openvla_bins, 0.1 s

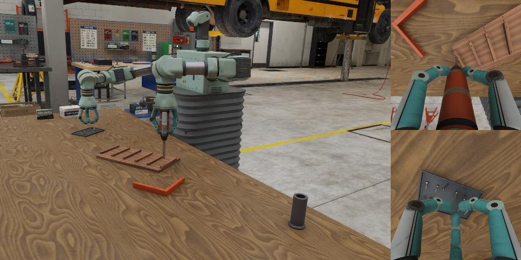R -566 -35 1761, -4 96 27, 58 -19 79, 14, tips 0 -15 133, 13 7 133, -13 7 133. L -116 6 1257, -3 96 27, -90 -15 42, 27, tips 0 23 145, 18 -9 145, -19 -9 145. Base. Camera 502, 4 -96 -27

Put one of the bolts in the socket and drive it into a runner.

128 128 128 128 128 128 24 128 128 128 128 128 128 128 128 128 128 129 128 128 128 128 21 128 127 128 128 128 128 128 128 128 128 128 128
